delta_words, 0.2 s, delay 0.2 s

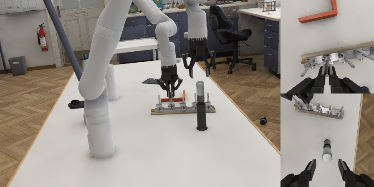R 208 371 1326, 0 100 0, 100 0 4, 56. L 98 522 1542, 0 100 1, 95 1 -32, 8. Camera 623, -3 31 95, 100 10 0

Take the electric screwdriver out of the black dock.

R down 5 near 1 L down 2 tipaway 0 close 8
